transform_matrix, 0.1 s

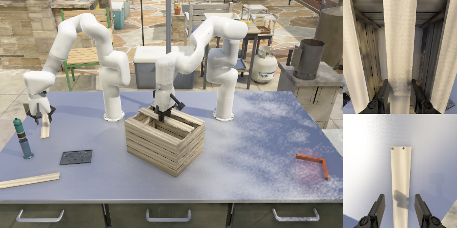R 184 -699 61, 0 1 -100, 30 -96 -1, 58. L 397 -18 223, 0 0 -100, 79 -61 0, 42. Camera 1581 4 976, -85 1 -53, 1 100 0
right matrix: 0.955 0.296 0.002 0.184 0.296 -0.955 0.012 -0.699 0.005 -0.011 -1.000 0.061; gripper: 0.058
left matrix: 0.607 0.795 -0.002 0.397 0.795 -0.607 -0.002 -0.018 -0.002 0.000 -1.000 0.223; gripper: 0.042

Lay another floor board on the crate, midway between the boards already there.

right matrix: 0.954 0.299 -0.001 0.184 0.299 -0.954 -0.002 -0.700 -0.001 0.002 -1.000 0.054
left matrix: 0.608 0.794 -0.002 0.397 0.794 -0.608 -0.001 -0.018 -0.002 -0.001 -1.000 0.223; gripper: 0.033
